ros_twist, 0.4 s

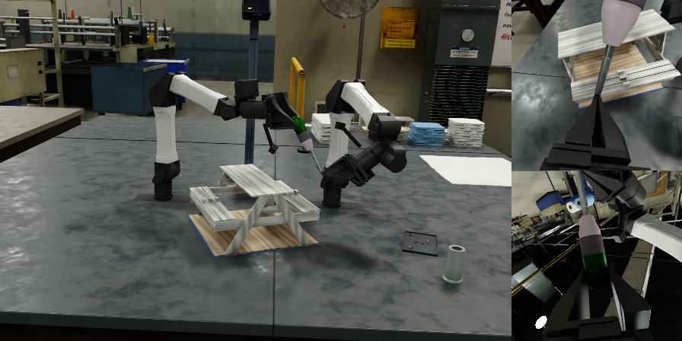R 285 156 323, 57 81 11, -82 57 10, 35. L 319 241 191, 21 -78 -59, -96 -5 -28, 2. Camera 1751 82 589, -96 -3 -27, -4 100 3

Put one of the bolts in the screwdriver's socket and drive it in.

right_twist: {linear: {x: 0.001, y: 0.000, z: 0.000}, angular: {x: -0.07, y: -0.15, z: 0.28}}
right_gripper: {position: 0.025}
left_twist: {linear: {x: 0.000, y: 0.000, z: 0.000}, angular: {x: 0.01, y: 0.00, z: 0.00}}
left_gripper: {position: 0.000}
